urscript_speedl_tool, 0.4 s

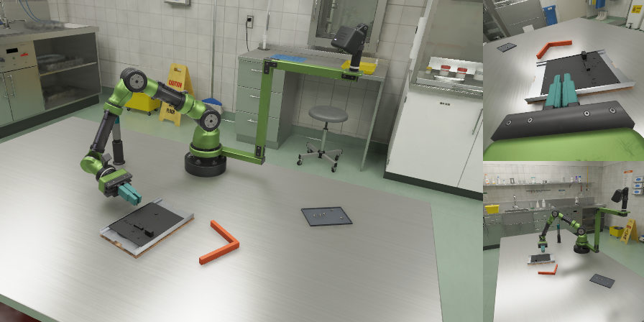R -290 645 986, 79 25 -55, -57 1 -82, 6. Camera 703, 3 44 90, 100 -7 0

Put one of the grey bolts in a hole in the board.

speedl(in_tool([-0.017, 0.056, 0.018, 0.00, 0.00, 0.00]), a=5)
rq_move(244)
